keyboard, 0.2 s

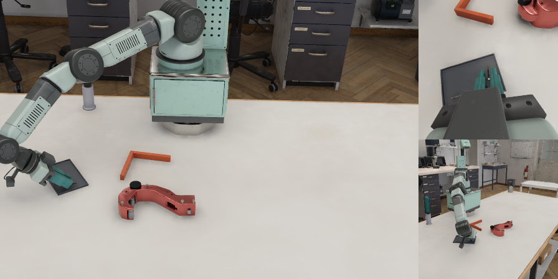R -371 1069 1336, 64 70 31, 44 0 -90, 13. Camera 1091, 3 56 83, 100 -5 0

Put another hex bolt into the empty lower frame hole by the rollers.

> a1 x5
